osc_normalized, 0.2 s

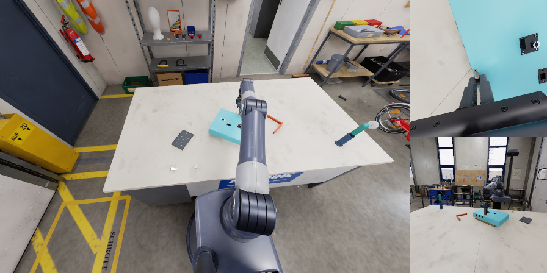R 717 -188 95, -3 -3 -100, -85 53 1, 9. Base. Head -6 54. Camera 15 145 801, 58 -6 -81, -10 -99 0

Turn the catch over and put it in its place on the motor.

[0.004, -0.003, -0.019, 0.000, 0.000, 0.000, 0.88, 0.000, 0.000, 0.000, 0.000, 0.000]
